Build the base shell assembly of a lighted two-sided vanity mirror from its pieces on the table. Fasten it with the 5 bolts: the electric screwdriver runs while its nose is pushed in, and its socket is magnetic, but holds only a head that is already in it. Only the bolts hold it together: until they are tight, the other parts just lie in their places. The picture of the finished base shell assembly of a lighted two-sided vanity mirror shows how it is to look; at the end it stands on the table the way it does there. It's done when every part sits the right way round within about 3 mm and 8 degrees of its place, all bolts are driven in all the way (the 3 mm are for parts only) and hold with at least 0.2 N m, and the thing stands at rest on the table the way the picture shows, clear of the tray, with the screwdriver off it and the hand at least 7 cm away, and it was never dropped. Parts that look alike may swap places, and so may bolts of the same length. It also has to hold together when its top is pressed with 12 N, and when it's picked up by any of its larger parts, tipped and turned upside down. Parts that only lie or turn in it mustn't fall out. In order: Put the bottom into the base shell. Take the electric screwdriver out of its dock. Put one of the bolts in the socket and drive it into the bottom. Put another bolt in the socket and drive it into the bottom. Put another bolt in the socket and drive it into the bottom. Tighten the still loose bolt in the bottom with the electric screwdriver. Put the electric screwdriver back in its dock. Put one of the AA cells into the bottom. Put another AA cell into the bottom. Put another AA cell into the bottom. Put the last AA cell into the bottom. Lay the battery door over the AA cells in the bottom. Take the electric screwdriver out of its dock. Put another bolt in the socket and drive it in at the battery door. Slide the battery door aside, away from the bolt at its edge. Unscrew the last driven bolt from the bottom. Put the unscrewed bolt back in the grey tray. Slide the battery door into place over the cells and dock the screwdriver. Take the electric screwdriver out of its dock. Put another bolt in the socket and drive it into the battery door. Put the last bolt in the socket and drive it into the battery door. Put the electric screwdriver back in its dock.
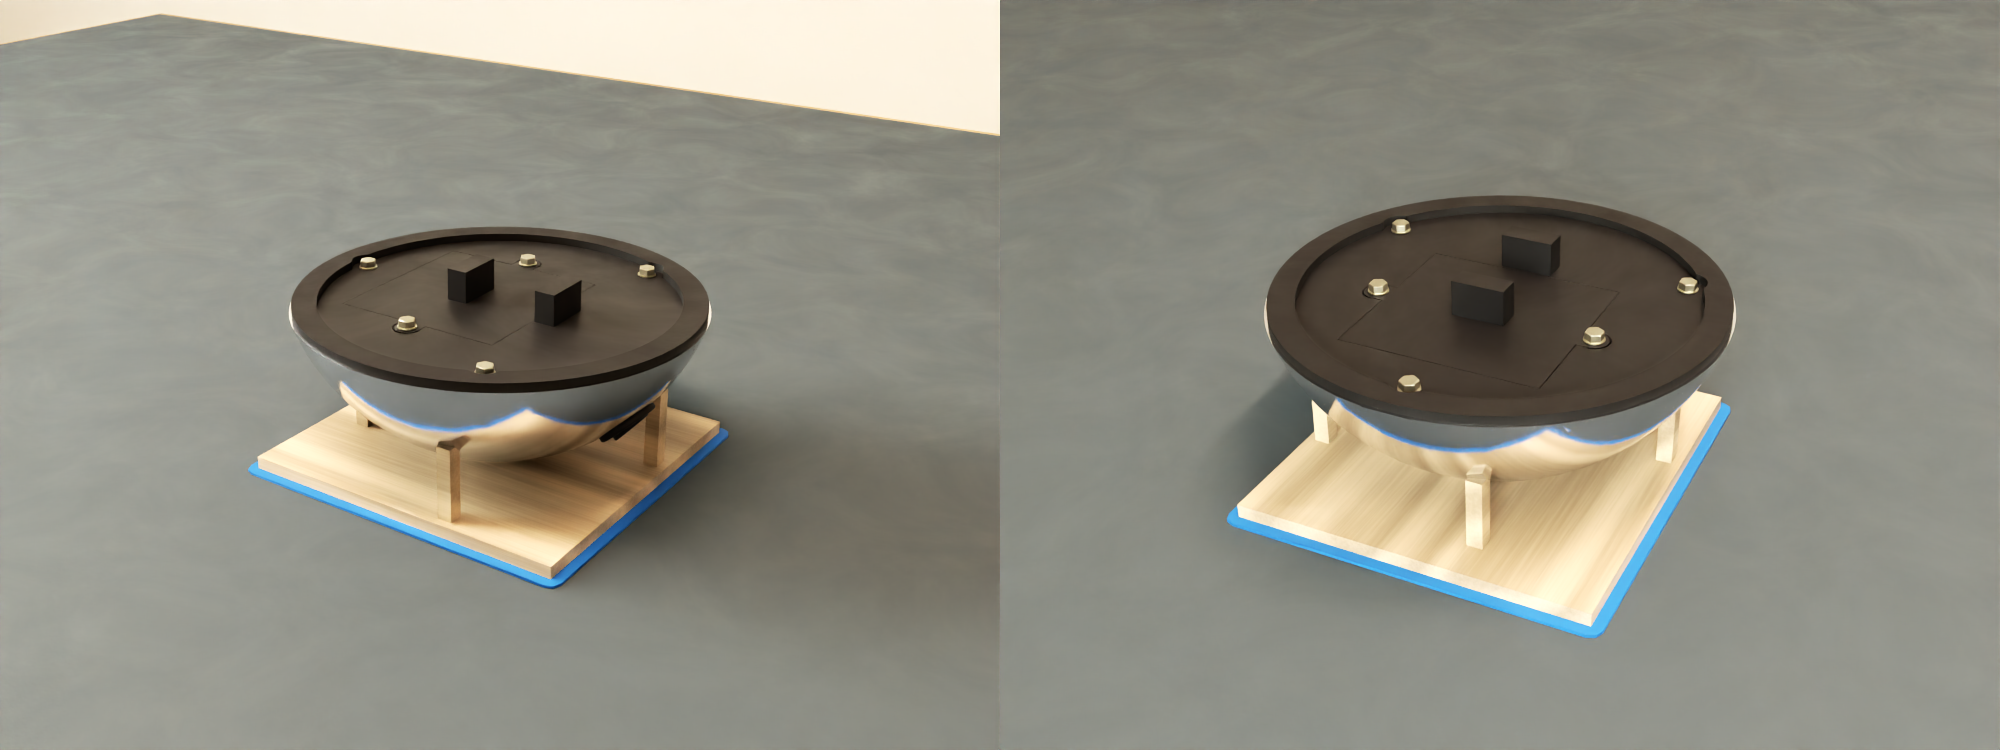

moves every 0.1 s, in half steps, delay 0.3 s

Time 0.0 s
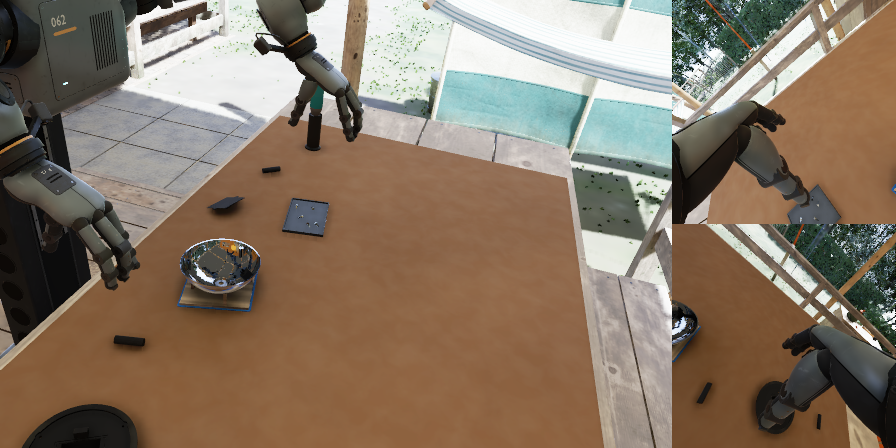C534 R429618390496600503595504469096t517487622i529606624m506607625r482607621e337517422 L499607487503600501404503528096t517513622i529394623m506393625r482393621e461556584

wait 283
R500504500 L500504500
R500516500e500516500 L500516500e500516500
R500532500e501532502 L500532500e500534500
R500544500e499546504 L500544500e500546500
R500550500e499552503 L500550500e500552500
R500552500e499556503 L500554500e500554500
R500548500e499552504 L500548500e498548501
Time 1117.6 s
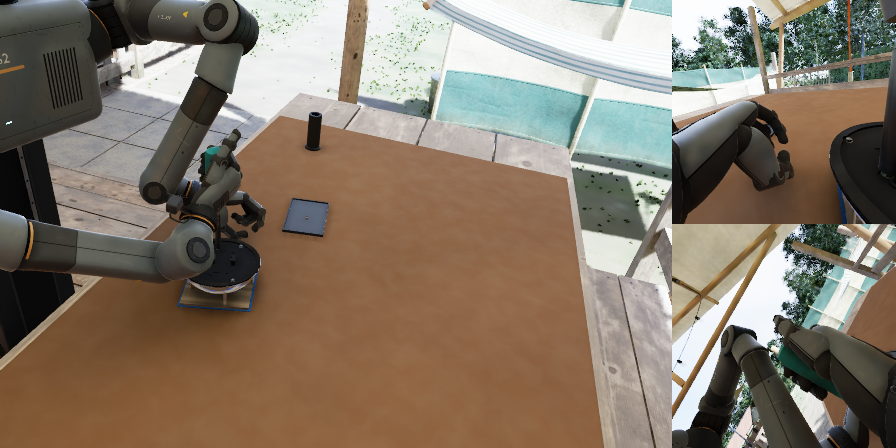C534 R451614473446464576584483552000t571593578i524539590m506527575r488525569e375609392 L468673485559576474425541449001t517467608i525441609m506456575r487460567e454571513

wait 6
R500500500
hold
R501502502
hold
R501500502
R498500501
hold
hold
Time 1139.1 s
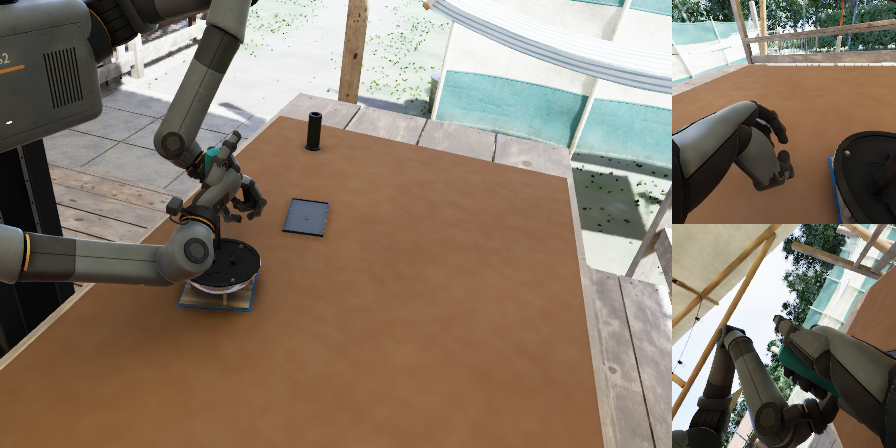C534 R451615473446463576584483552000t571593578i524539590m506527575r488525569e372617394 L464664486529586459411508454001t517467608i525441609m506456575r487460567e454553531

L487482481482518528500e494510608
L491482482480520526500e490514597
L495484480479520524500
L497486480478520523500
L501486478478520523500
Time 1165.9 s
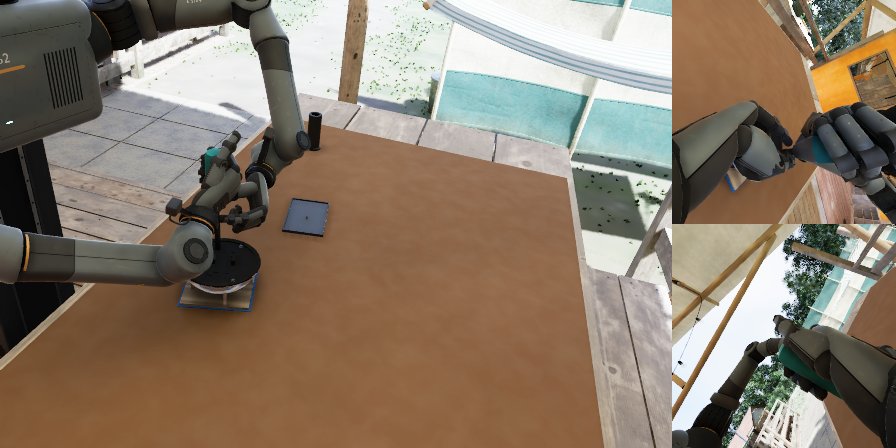C534 R451615473446463576584483551000t571593578i524539590m506527575r488525569e372617394 L456643464428503431437455564005t517469623i525438625m506456574r487460566e456570564

Lt499496499
Lt499496499
Lt499496499
Lt500496499
hold
hold
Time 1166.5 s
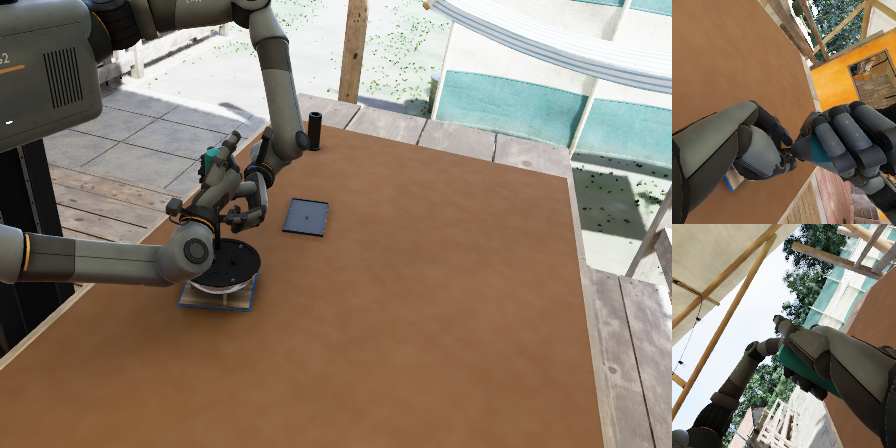C534 R451615473446463576584483551000t571593578i524539590m506527575r488525569e372617394 L456643464428503431437455564005t516470624i525439625m506456575r487460566e456570564

Lt500497500
hold
Lt501495500i500506500
Lt501500500
Li500506500
R500500500 Lt501499500i500504500
Lt501493499i500505498
Lt501488497i499509496m500500497r500500497
Lt502486496i499512495
Lm500500497r500500497
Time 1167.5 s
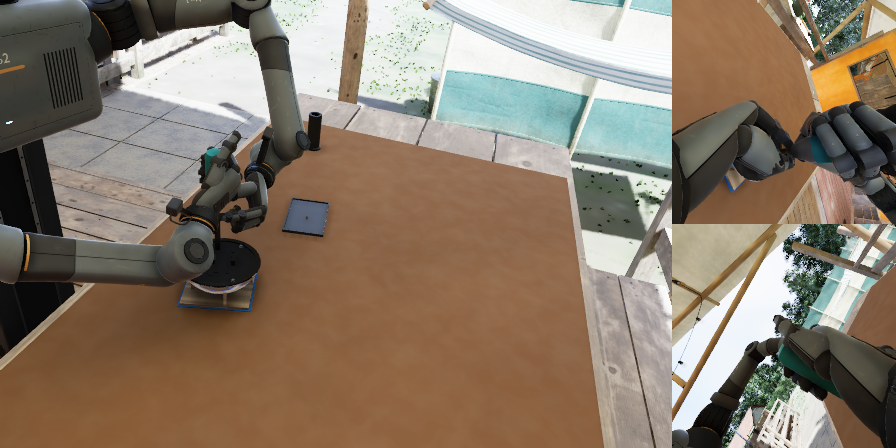C534 R451615473446463576584483551000t571593578i524539590m506527575r488525569e372617394 L456643464428503431437455564000t516467624i524444626m506456575r487460566e456570564

Lt503487496i499512495m500500497r500500497
Lm500500497r500500497
Lm500500497r500500497
Lm500500497r500500497
Lm500500497
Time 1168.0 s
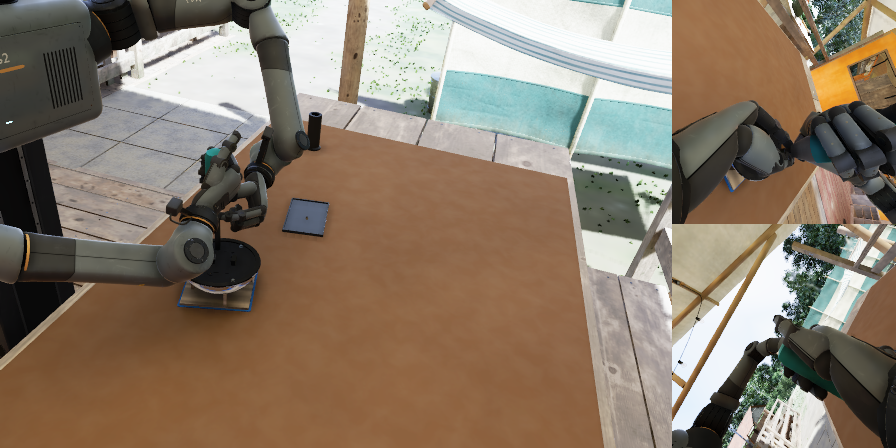C534 R451615473446463576584483551000t571593578i524539590m506527575r488525569e372617394 L456643464428503431437455564000t516465624i524445625m506456570r487460562e456570564

Lm500500497r500499498
Lt503483494i499516493m500500497
Lt504475490i498524488r500499499
Lt505474489i498525487m500499499r500499499
Lr500499499
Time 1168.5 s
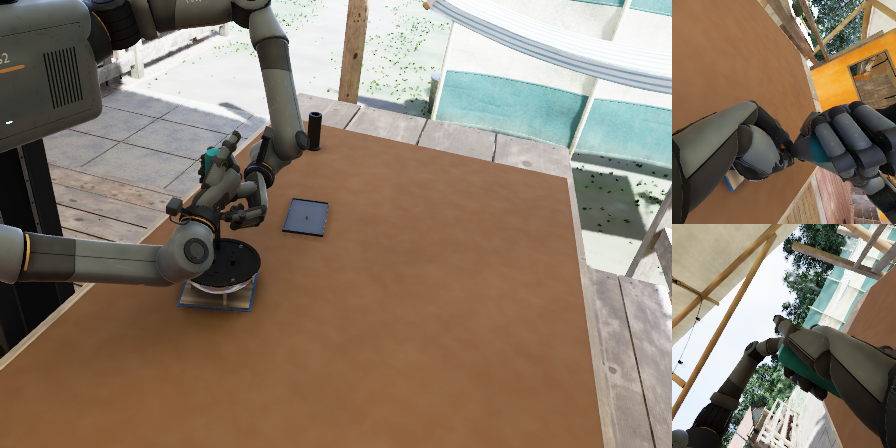C534 R451615473446463576584483551000t571593578i524539590m506527575r488525569e372617394 L456643464428503431437455564000t516465624i524445625m506456566r487459558e456570564

Lr500499499
Lm500500499r500499499
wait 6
L500500500500494500500
L499500503500486500500t506474489
L499500503500482500500
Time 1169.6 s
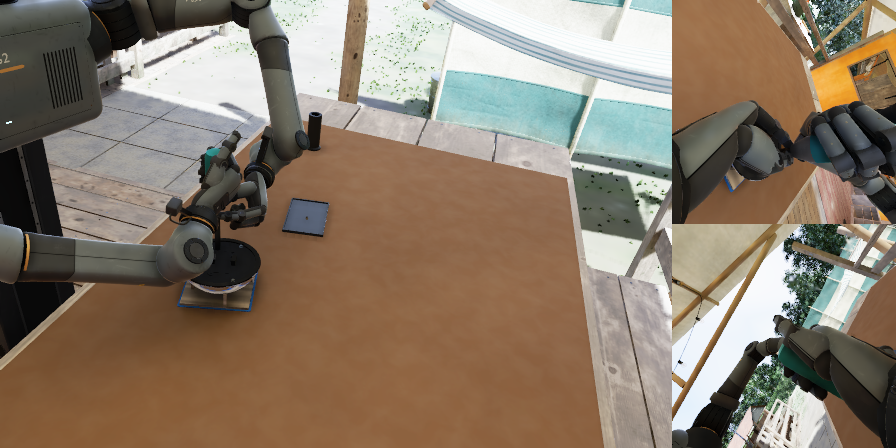C534 R451615473446463576584483551000t571593578i524539590m506527575r488525569e372617394 L456643464428503430437455563000t515464623i524446625m506455563r486457556e456570564

L499500503500482500500
L499500503498482501500t507475489
L499500503498482501500
L500500500500502500500t507475490
hold
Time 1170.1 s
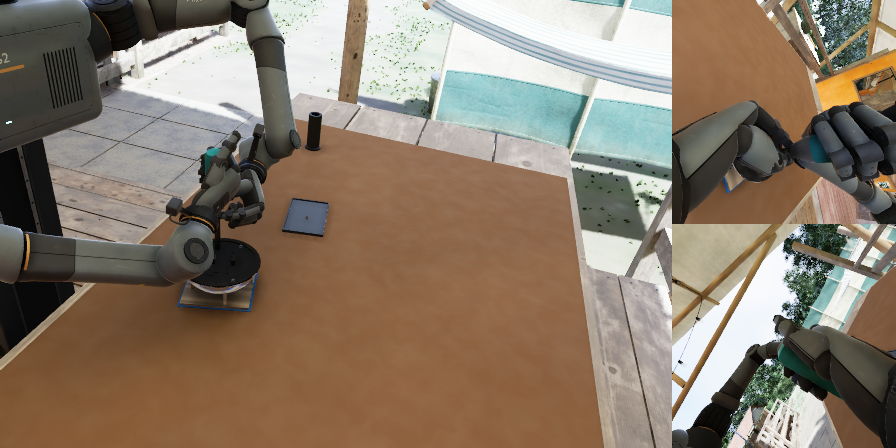C534 R451615473446463576584483551000t571593578i524539590m506527575r488525569e372617394 L456643464438503421429455554000t514463623i524446625m506455563r486457556e455571570

Lt507476490
hold
hold
hold
hold
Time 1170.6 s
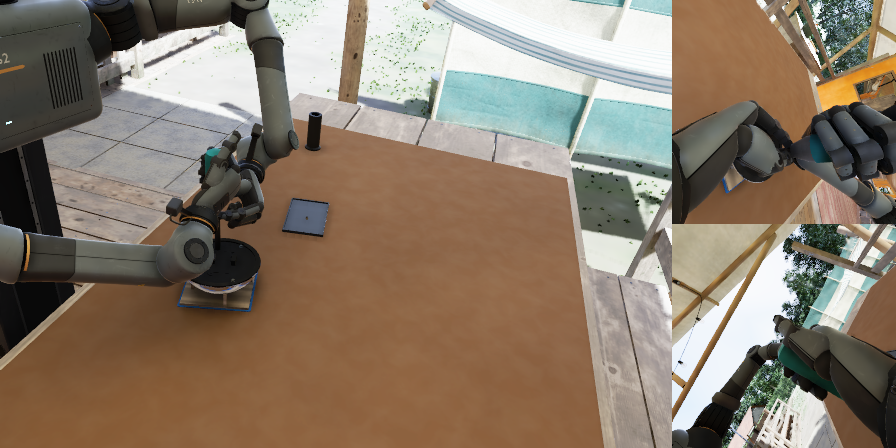C534 R451615473446463576584483551000t571593578i524539590m506527575r488525569e372617394 L456643464439502421429455554000t515463623i524445625m506455563r486457556e454572571

hold
hold
hold
hold
hold
hold
Lt508475490
hold
hold
hold
Li498526486
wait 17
Lt508475489
hold
hold
Lt509471487i498530483
Lt509470486i498531482
L500500500500498500500
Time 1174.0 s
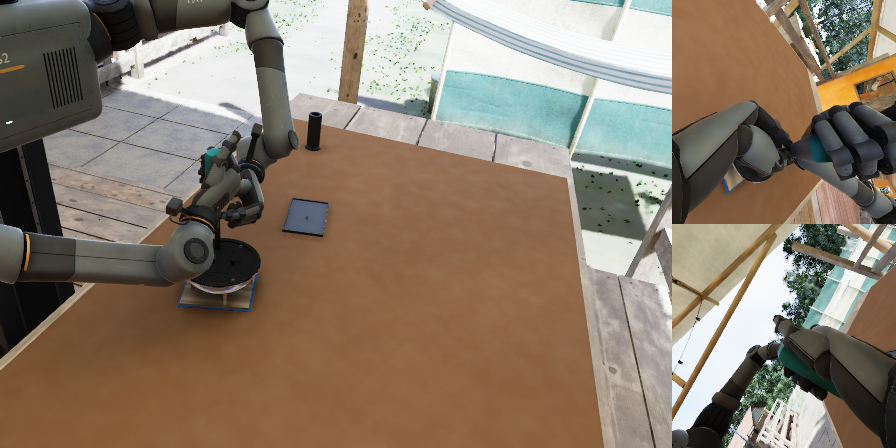C534 R451615473446463576584483551000t571593578i524539590m506527575r488525569e372617394 L456643464439502421429455554000t515463623i524445625m506455563r486457556e454572571

L500500500500490500500
L498500501500484500500
L496500501500482500500
L498500501500484500500
hold
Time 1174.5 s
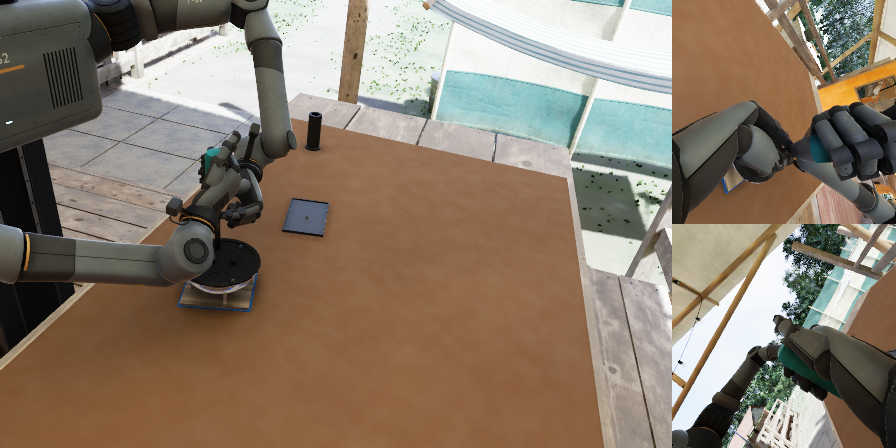C534 R451615473446463576584483551000t571593578i524539590m506527575r488525569e372617394 L456643464444502417425455549000t515463623i524446625m506455563r486457556e453573574

L500500500i498531481
Lt510470486
hold
hold
hold
hold
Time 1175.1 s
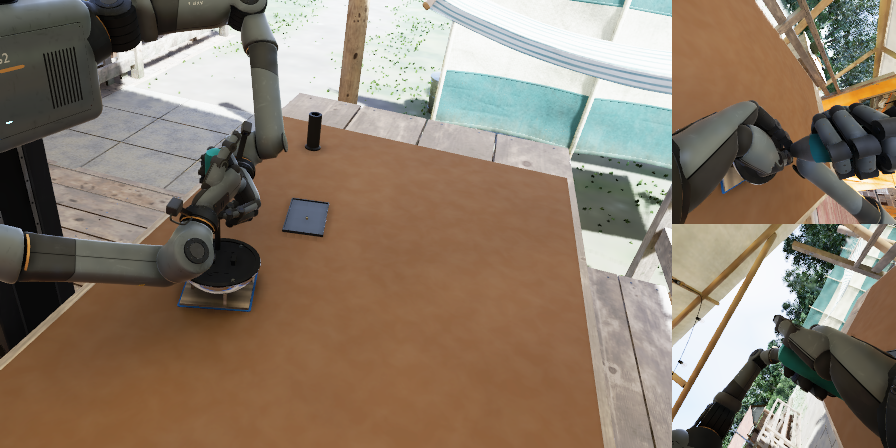C534 R451615473446463576584483552000t571593578i524539590m506527575r488525569e372617394 L455643464450502413422455544000t515463623i524445625m506455563r486457556e452575577

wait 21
Lt511470486
hold
hold
Lt510470486i498532481
hold
hold
L500500500500498500500t511469485i498533479
L500500500500492500500t511467484i498534478
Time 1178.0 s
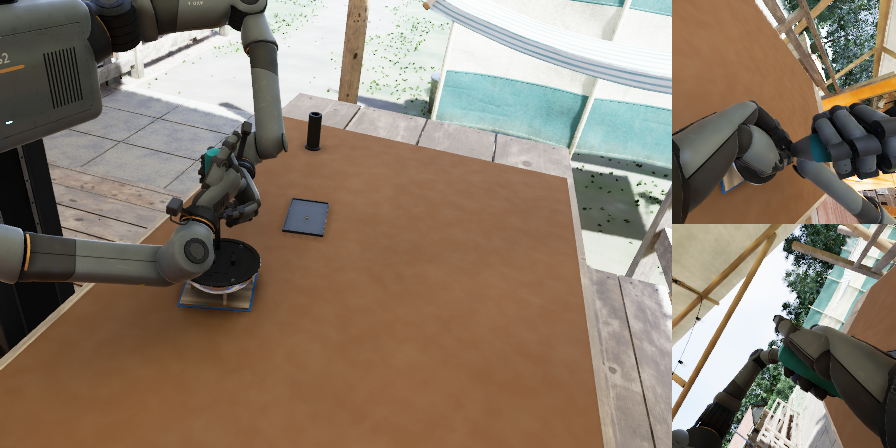C534 R451615473446463576584483552000t571593578i524539590m506527575r488525569e372617394 L455643464450502413422455544000t516463623i524445625m506455563r486457556e452575577

L498500501500484500500i498535477
L496498501500480500500t511467483
L498500501500482500500
L500500500500490500500
hold
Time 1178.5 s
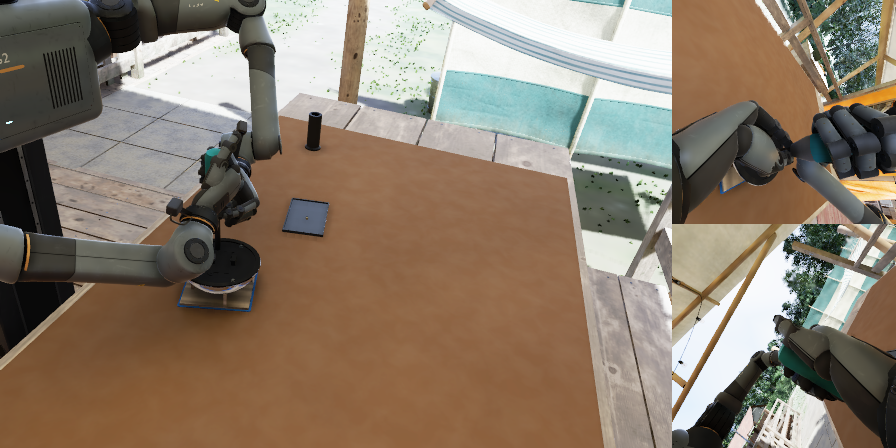C534 R451615473446463576584483552000t571593578i524539590m506527575r488525569e372617394 L455643464458503409418455536000t516462623i524445625m506455563r486457556e450579581

Lt511468484
hold
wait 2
L499500498499496498500
L497500499499488498500
L498500501498482501500
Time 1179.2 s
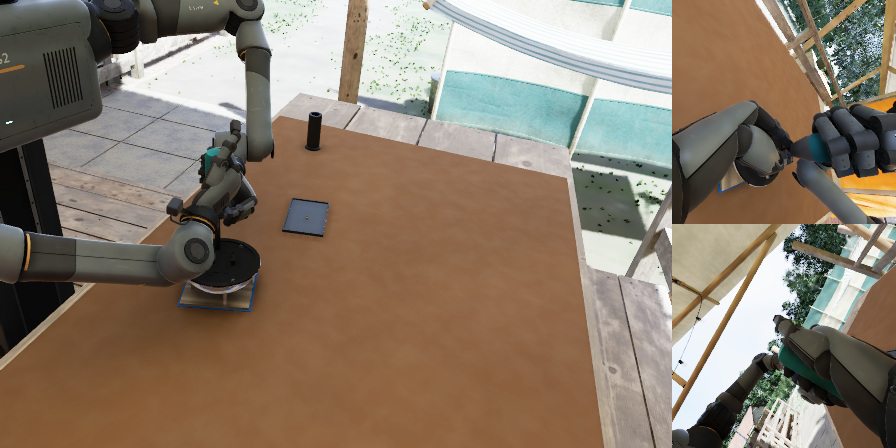C534 R451615473446463575584483552000t571593578i524539590m506527575r488525569e372617394 L455643464462503408417455533000t516462623i524445625m506455563r486457556e450580582

L498500501498480501500
L498500501500482500500
L500500500
hold
hold
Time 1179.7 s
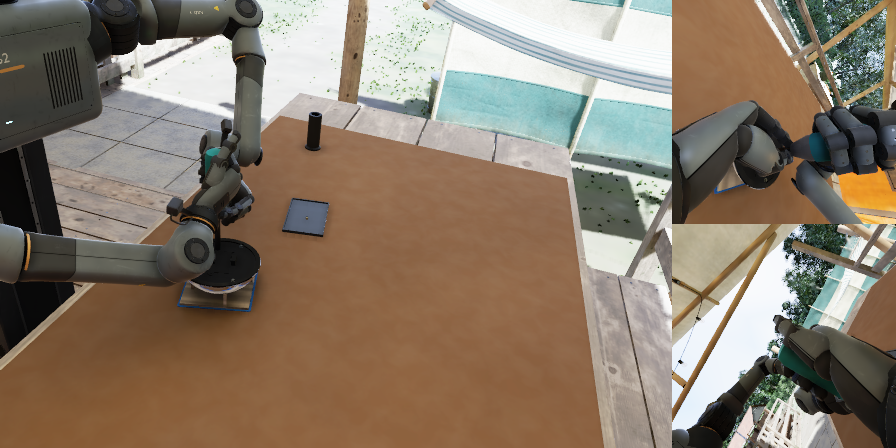C534 R451615473446463575584483552000t571593578i524539590m506527575r488525569e372617394 L455643464474502403413455522000t516462623i524445625m506455563r486457556e448585584

hold
Li498533478
hold
hold
hold
hold
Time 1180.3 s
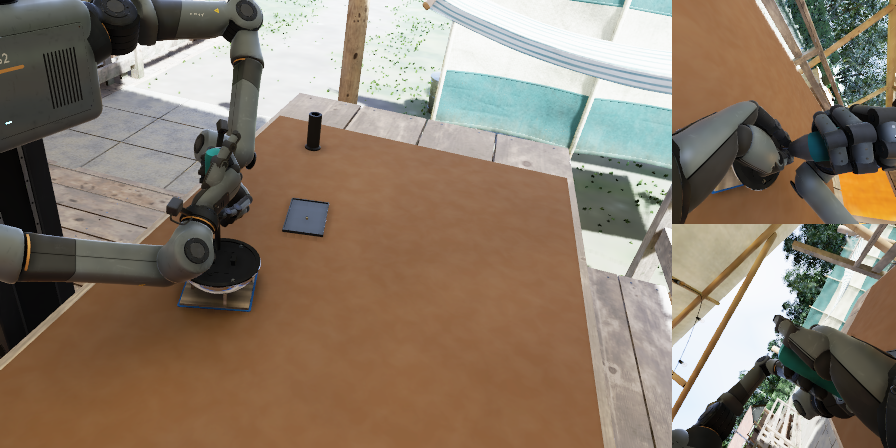C534 R451615473446463576584483552000t571593578i524539590m506527575r488525569e372617394 L455643463476502403413455521000t516463623i524447624m506455563r486457556e448585584

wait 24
Li498533479
hold
hold
hold
L502500506
L503500503
hold
Lt510467483
hold
L503500508
hold
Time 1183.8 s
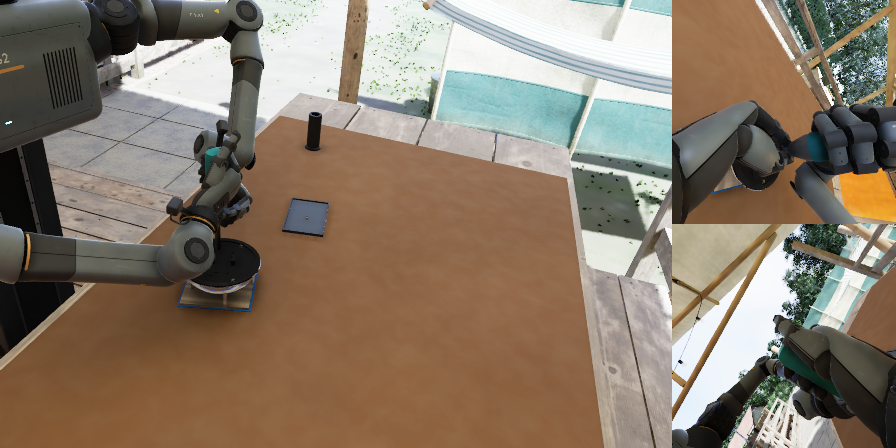C534 R451615473446463576584483552000t571593578i524539590m506527575r488525569e372617394 L455643463476502403413455521000t516462623i524448624m506455563r486457556e449585584

hold
hold
hold
hold
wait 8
Lt509469484
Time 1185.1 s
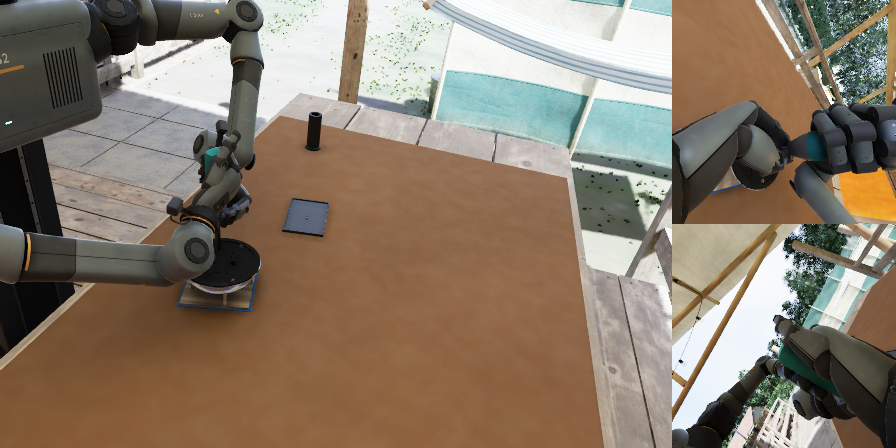C534 R451615473446463575584483552000t571593578i524539590m506527575r488525569e372617394 L454643462476502403413455521000t516461622i524448624m506455563r486457556e449586584

hold
hold
hold
hold
Li498531480
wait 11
Lt507476489i498524486
Lt502491497i499509496
Lt500501500i500499500
Li500499500
Lt501501500i500499500
Lt501501499i500499499
Lt501503499i500496499m500500502r500501502
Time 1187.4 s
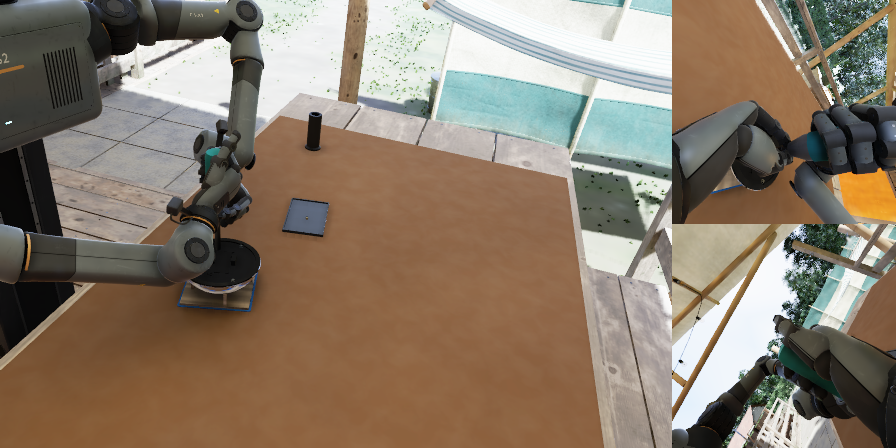C534 R451615473446463576584483552000t571593578i524539590m506527575r488525569e372617394 L455643463476502403413455521000t515463623i524447624m506455563r486457556e448585584

Lt502503500i501495500m500501506r500501505
Lt502503501i500494501m500500506r500503506
Li500497501m500500506r500502506
Lt502502501m500500506r500501505
Lr500500504
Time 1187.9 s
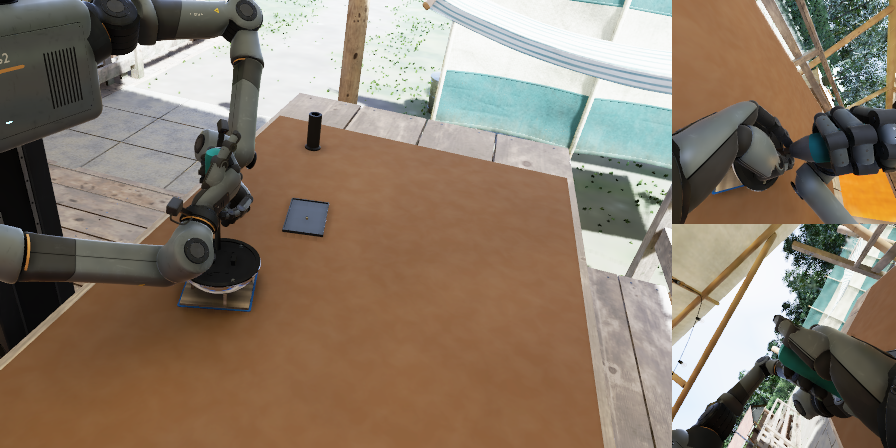C534 R451615473446463576584483552000t571593578i524539590m506527575r488525569e372617394 L455643464476502403413455520003t516468622i525442624m506455565r487458558e448585584

Lm500501503
hold
Lm500500501
Lt501500500
hold
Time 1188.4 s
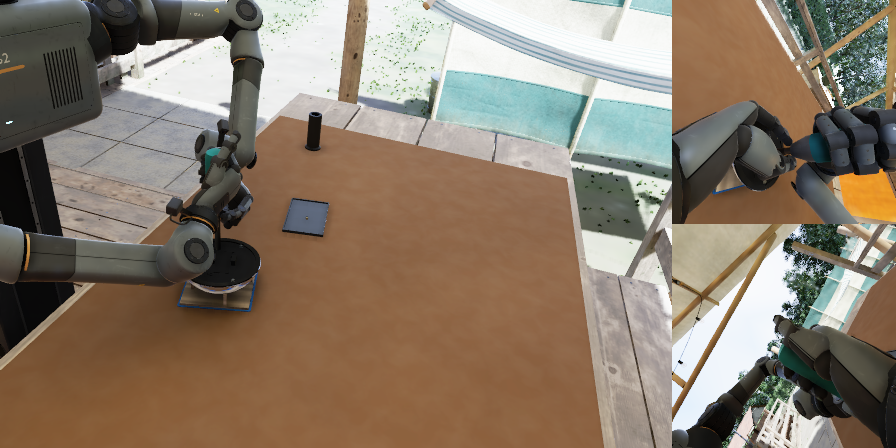C534 R451615473446463576584483551000t571593578i524539590m506527575r488525569e372617394 L455643464476502403413455520006t517470624i525439625m506456574r487460566e448585584

Lt501499500
hold
hold
hold
hold
Lt500499500
hold
hold
Lt501499500
hold
hold
hold
Lt501498500
hold
hold
Lt501499499
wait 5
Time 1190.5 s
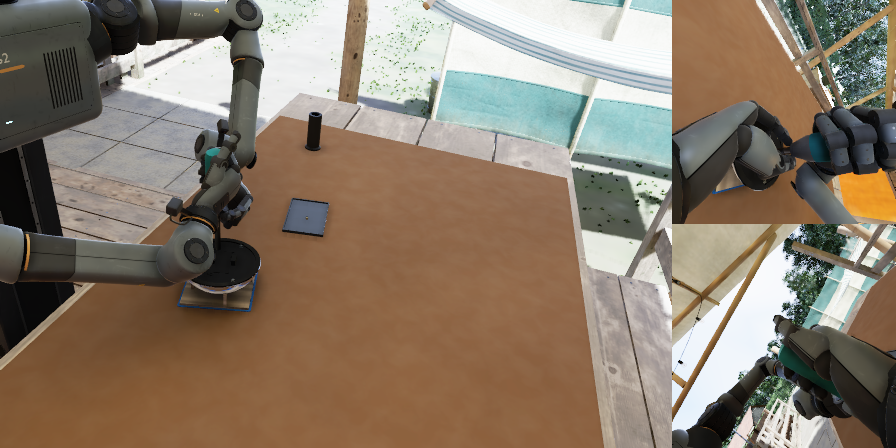C534 R451615473446463576584483552000t571593578i524539590m506527575r488525569e372617394 L455643464476502403413455521005t517469623i525439625m506456575r487460566e448585584

hold
hold
hold
hold
Lt501498500
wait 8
Lt500498500
hold
hold
Lt501501500i500498500
Lt501502500
L501502502503500501500t501502500
Lt501502500
L500500500500500500500
L500500500
hold
hold
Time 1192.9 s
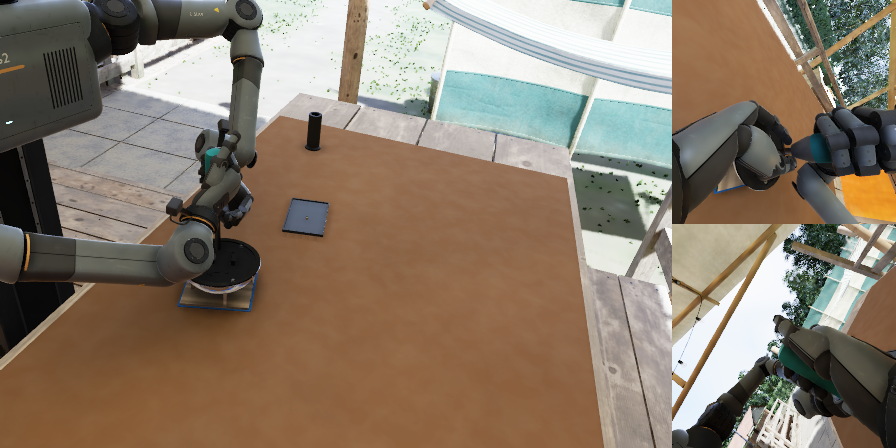C534 R451615473446463576584483552000t571593578i524539590m506527575r488525569e372617394 L455643464476503403413455520008t517471624i525437625m506456575r487460566e448585584

hold
Lt499500500
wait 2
L500498500500506500500t500499500
L500500500500512500500
L502500499500512500500
L501500497500512500500
L503498497500512500500
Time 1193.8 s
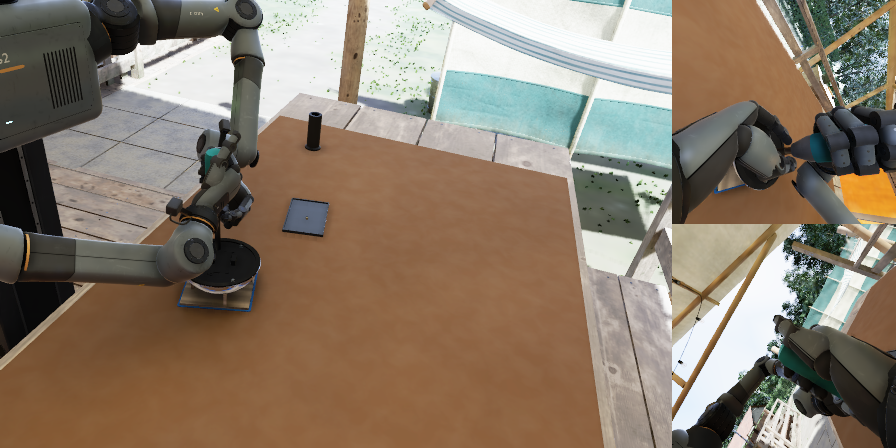C534 R451615473446463576584483551000t571593578i524539590m506527575r488525569e372617394 L455643464473503404414455523008t516471624i525437625m506456575r487460566e448585584

L502500499500512500500
hold
hold
L500500500
hold
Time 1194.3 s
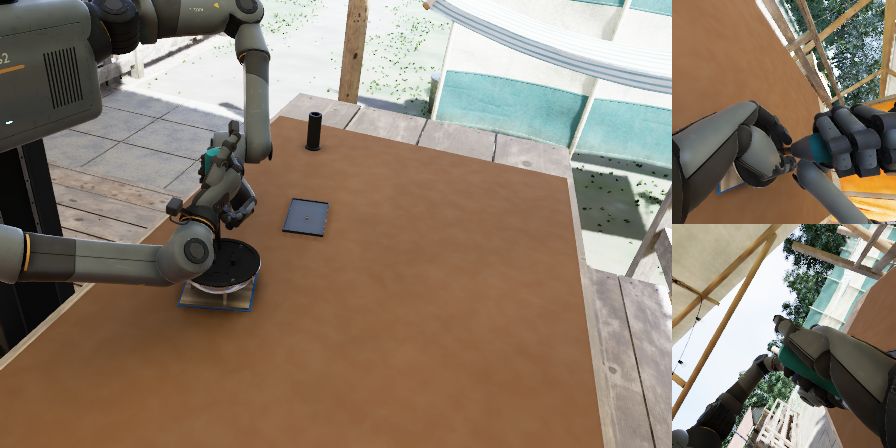C534 R451615473446463576584483551000t571593578i524539590m506527575r488525569e372617394 L455643464463502407417455532008t517471624i525437625m506456575r487460566e449582583

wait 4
L500500500500504500500
L502500499500508500500
L501500497500512500500
L501500497500514500500
L504500499502512499500
L503498497502512499500
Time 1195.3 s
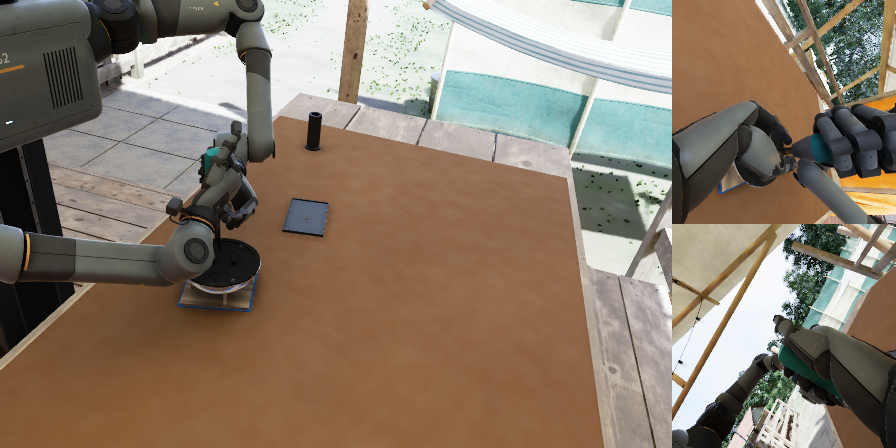C534 R451615473446463576584483551000t571593578i524539590m506527575r488525569e372617394 L455643464460502408418455534008t517471624i525437625m506456575r487460566e450581582

L501500497500510500500
hold
hold
hold
hold
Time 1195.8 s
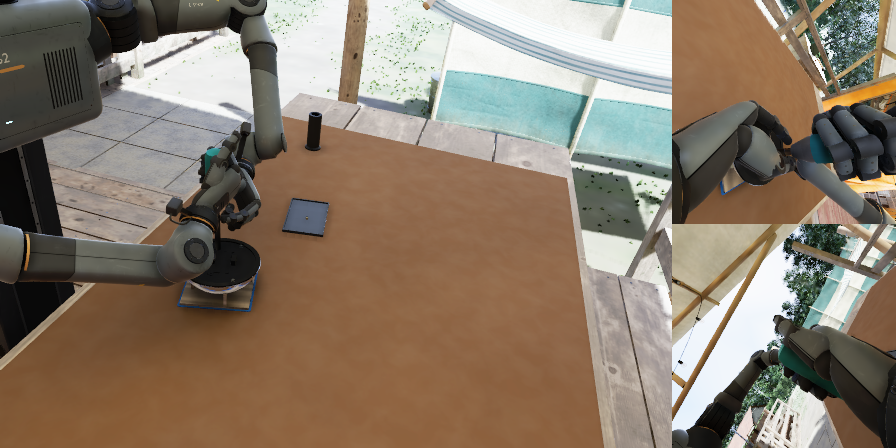C534 R451615473446463576584483551000t571593578i524539590m506527575r488525569e372617394 L456643464450503413422455543008t516471624i525437625m506456575r487460566e452577578

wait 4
L502500499500508500500
L502500499500516500500
L504498499500518500500
L501498497502516499500
L502500499502510499500
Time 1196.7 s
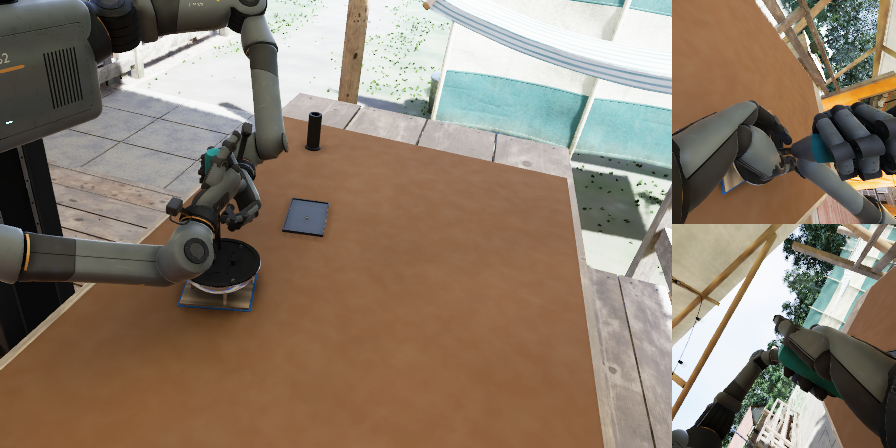C534 R451615473446463576584483551000t571593578i524539590m506527575r488525569e372617394 L456643464448503415423455545008t516471624i525437625m506456575r487460566e452576577

hold
hold
hold
hold
hold
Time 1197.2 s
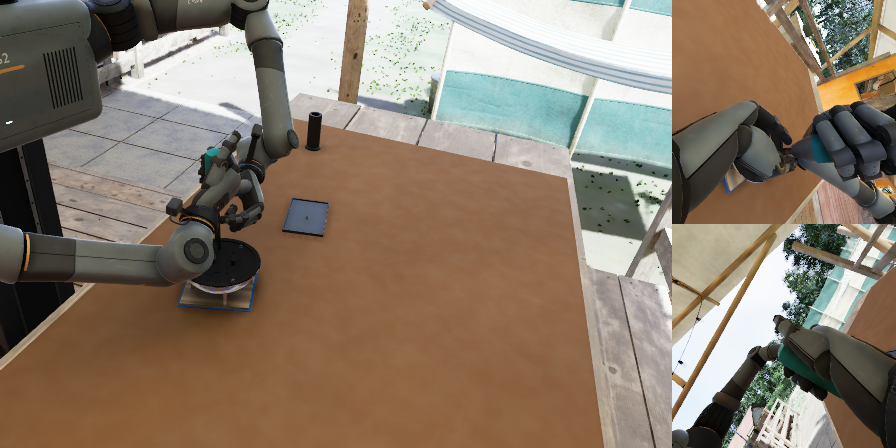C534 R451615473446463576584483551000t571593578i524539590m506527575r488525569e372617394 L456643464439503421429455554008t517471624i525437625m506456575r487460566e454573572

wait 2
L500500500500502500500
L502500499500508500500
L501500497500512500500
L501500497500512500500
L501500497500512500500
L501500497499512498500
L501500497500510500500
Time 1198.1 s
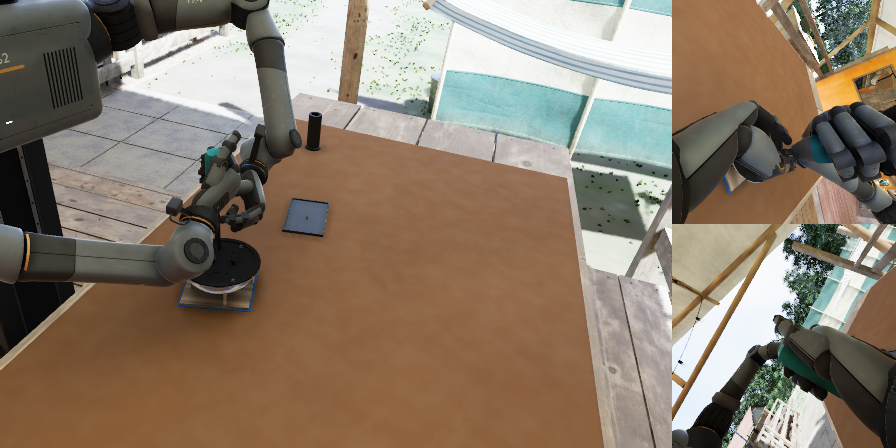C534 R451615473446463576584483551000t571593578i524539590m506527575r488525569e372617394 L456643464435503424431455557008t516471624i525437625m506456575r487460566e455572570

L500500500500506500500
hold
hold
hold
hold
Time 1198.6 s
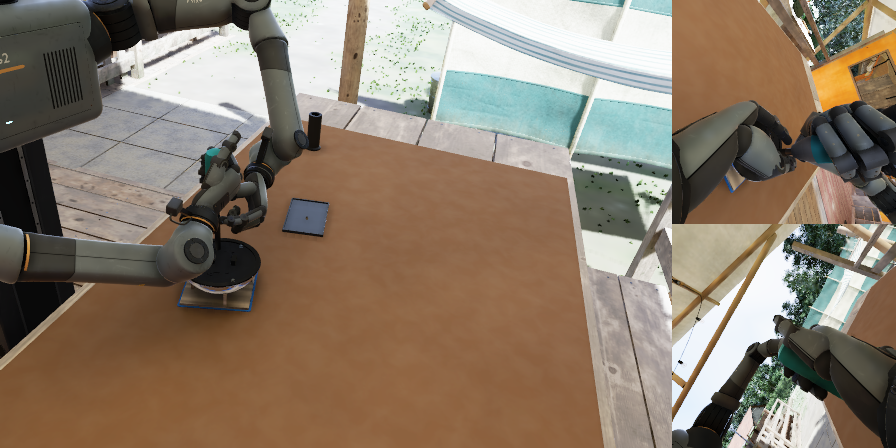C534 R451615473446463576584483551000t571593578i524539590m506527575r488525569e372617394 L456643464428503430437455563008t516471624i525437625m506456575r487460566e456571566

hold
hold
hold
hold
hold
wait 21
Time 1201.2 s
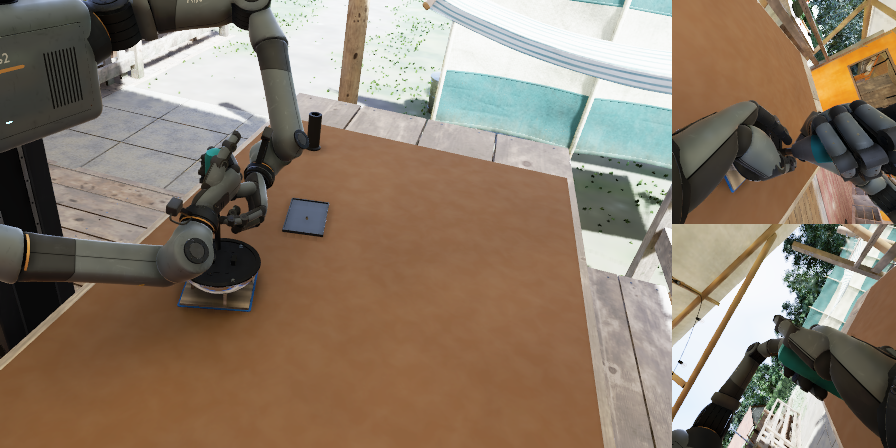C534 R451615473446463576584483551000t571593578i524539590m506527575r488525569e372617394 L456643464428503430437456563008t516471624i525437625m506456575r487460566e456571566

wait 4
Lt500497500i500502500
Lt501493498i500506498
Lt502484495i499515495m500500497r500500498
L502500499t503476491i498522490r500500497
Lt503480493i499517493m500500497
Lt503482493i499513494m500500497r500500497
Lt503485495i499510496m500500497r500500497
Lt503489497i500506498m500500497
Lt503493498i500502499m500500497r500500497
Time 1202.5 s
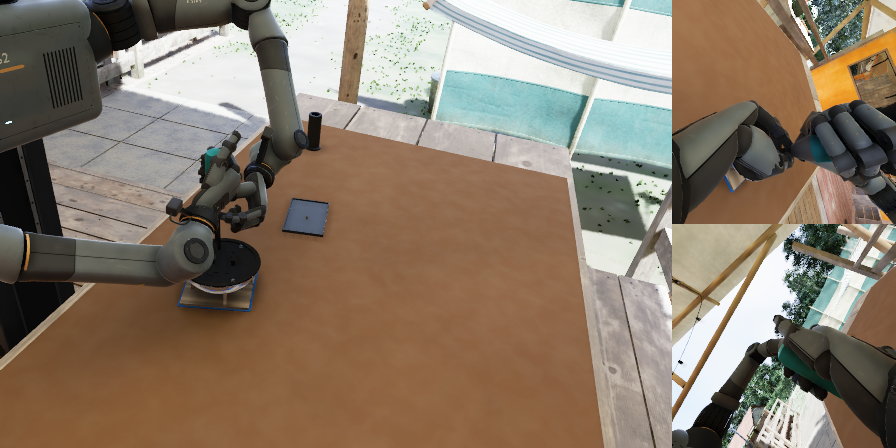C534 R451615473446463576584483551000t571593578i524539590m506527575r488525569e372617394 L456643464428503431437456563000t516465622i524446622m506456572r487460564e456571566

L502500499t502496499i500499500m500500497
Lt502498500i500497501m500500497r500499498
Lt502495499i500501500m500500499
Lt502489496i499507497r500498499
Lt502484495i499512495m500499499
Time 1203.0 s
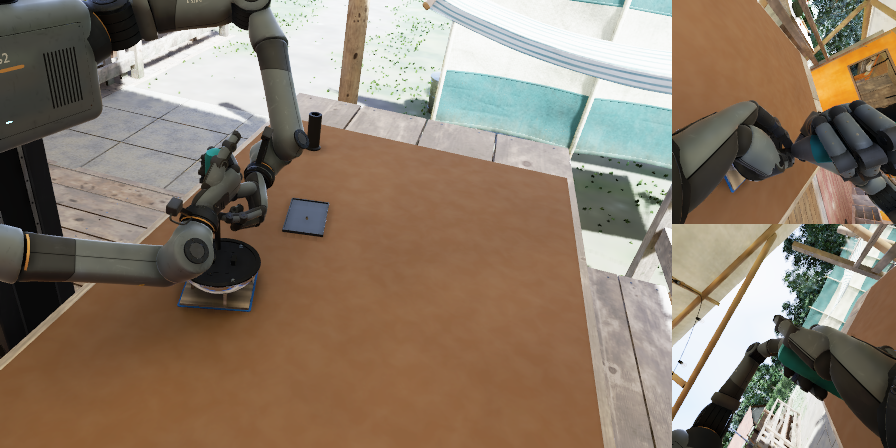C534 R451615473446463576584483551000t571593578i524539590m506527575r488525569e372617394 L456643464428503431437456563000t516466623i524444623m506456567r487460560e456571566

Lt502484494r500499499
Lt503484495i499511496m500499498r500499499
hold
Lr500500499
Lr500500499
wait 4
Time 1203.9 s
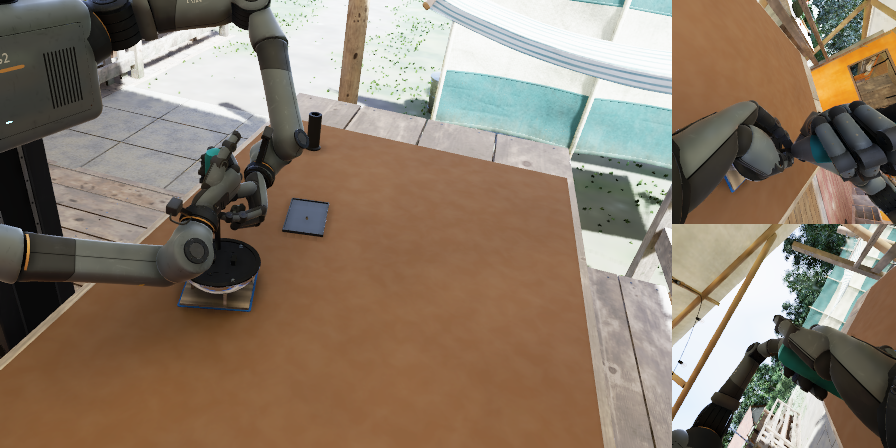C534 R451615473446463576584483551000t571593578i524539590m506527575r488525569e372617394 L456643464428503430437456563000t516465623i524445623m506455564r486457556e456571566

L500502500t504484494
hold
Li499511495
hold
hold
hold
hold
hold
hold
L501504497
hold
L500504500
hold
hold
hold
hold
Lt504484494
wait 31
Lt504484494
hold
hold
hold
hold
hold
hold
hold
hold
hold
hold
hold
hold
Lt505484495
hold
hold
Lt504483494
L500504500
L500506500
hold
L502506499
hold
hold
L500506500
hold
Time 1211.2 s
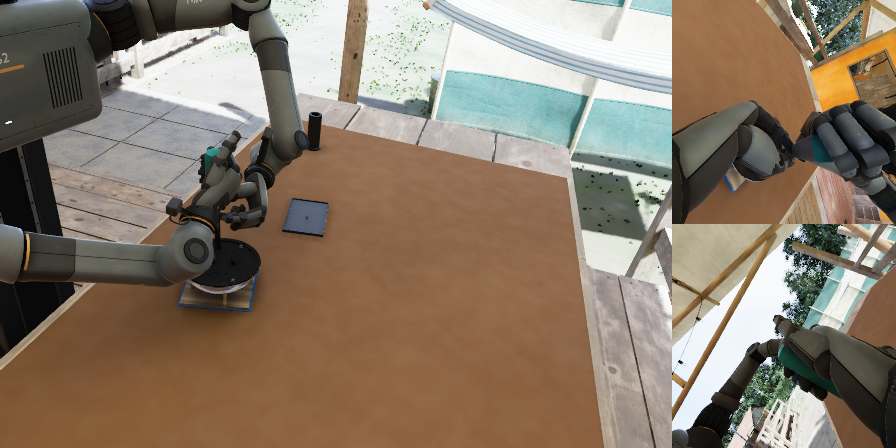C534 R451615473446463576584483551000t571593578i524539590m506527575r488525569e372617394 L456643464428503431437456564000t517465623i524446623m506455564r486457556e456572566

hold
hold
Li499510496
L501508497
hold
L500508500
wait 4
Lt503482494
hold
hold
L500510500
hold
Li499509496
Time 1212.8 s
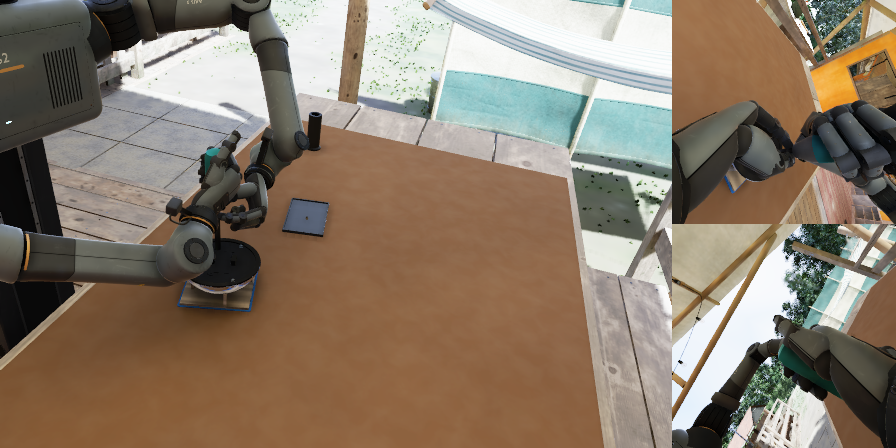C534 R451615473446463576584483551000t571593578i524539590m506527575r488525569e372617394 L456643464428503430437456564000t517466623i524446623m506455564r486457556e456572566

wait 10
Lt502482494
hold
hold
hold
hold
hold
hold
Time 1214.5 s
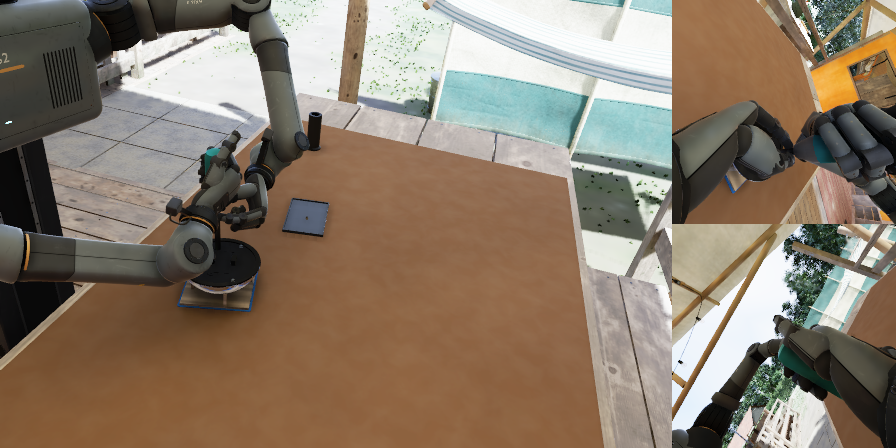C534 R451615473446463576584483551000t571593578i524539590m506527575r488525569e372617394 L456644464428503430437456564000t516465623i524446623m506455564r486457556e456572566

hold
hold
hold
hold
L499506498
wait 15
Li499508496
hold
hold
hold
hold
hold
hold
Lt504483494
hold
hold
hold
hold
hold
Li499508497
Lt502491497i500504498
Lt499500500i500501500
Lt500501500i500499500
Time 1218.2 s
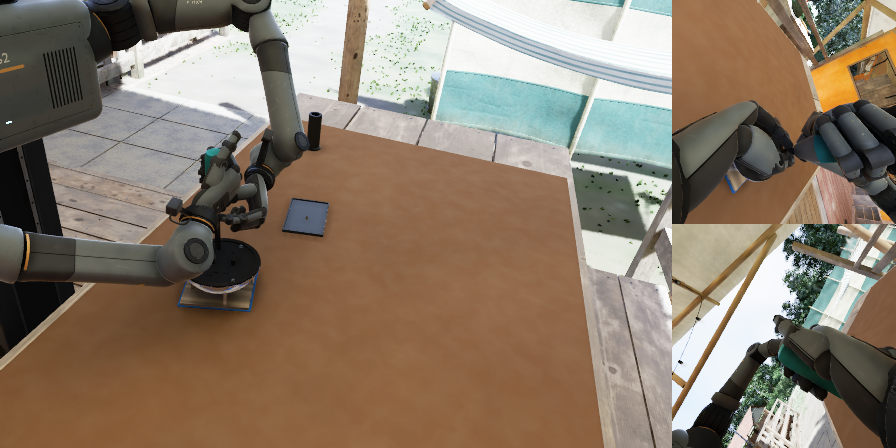C534 R451615473446463576584483551000t571593578i524539590m506527575r488525569e372617394 L456644464428503431437456564000t516465623i524446622m506455564r486457556e456572566

Lt500501500i500498500
Lt500501500i500498500
Lt500502500i500497500
hold
Lt501502500i500499500
Lt501502500i500498501m500501504r500501503
